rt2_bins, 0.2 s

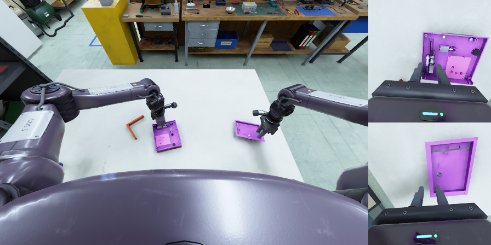R 421 -438 97, -17 4 -99, 96 -23 -17, 30. L 499 131 98, 8 0 -100, -97 -23 -8, 34. Base. Head 0 60. Camera 123 -2 751, 50 0 -87, 0 -100 0

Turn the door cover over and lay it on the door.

0 128 136 121 128 128 128 186 128 128 128 128 128 128 176 128 128 128 128 128
